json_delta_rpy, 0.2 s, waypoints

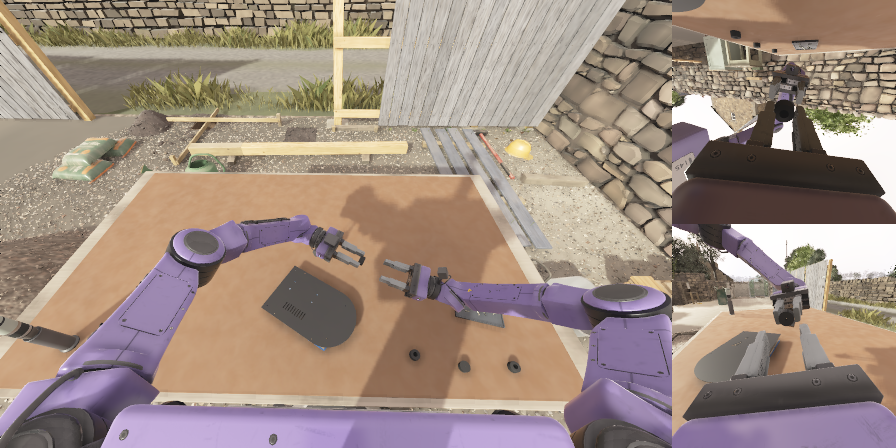R 463 -142 148, 29 95 12, 94 -31 17, 44. L 495 -57 163, -40 -90 -18, 88 -43 18, 27. Base. Camera 127 2 773, 64 1 -77, 2 -100 0

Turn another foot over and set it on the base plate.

{"right": {"position": {"x": -34.9, "y": -45.2, "z": -3.2}, "rotation": {"roll": -6.6, "pitch": -4.5, "yaw": 13.1}}, "left": {"position": {"x": -0.6, "y": 58.8, "z": 11.1}, "rotation": {"roll": 5.4, "pitch": -8.5, "yaw": -11.8}, "grip": 0.20}}
